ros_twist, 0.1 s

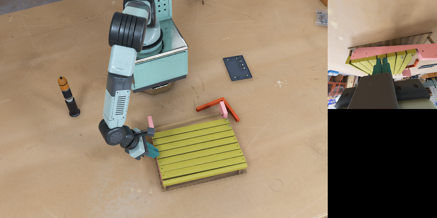R 423 -137 85, 7 55 -83, -99 12 0, 6. Camera 1105 -281 1219, -60 17 -78, 33 94 -5

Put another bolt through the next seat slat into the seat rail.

twist: {linear: {x: 0.000, y: 0.000, z: -0.015}, angular: {x: 0.00, y: 0.00, z: 0.00}}
gripper: {position: 0.006}
